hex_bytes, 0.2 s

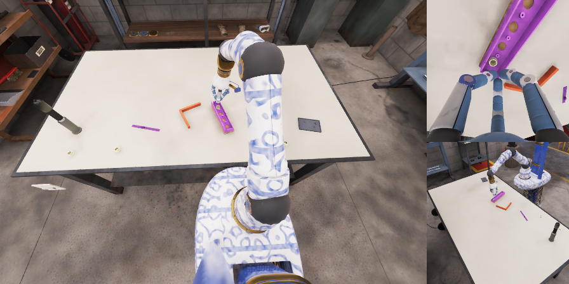R 27 611 597, -12 99 -3, -93 -13 -35, 6, tips 0 -10 147, 10 6 147, -10 6 146. Base. Camera 701, 0 88 48, 100 0 0

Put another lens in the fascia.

9677197D285181B804FFF8008348017DE7E28028247F0802800800800
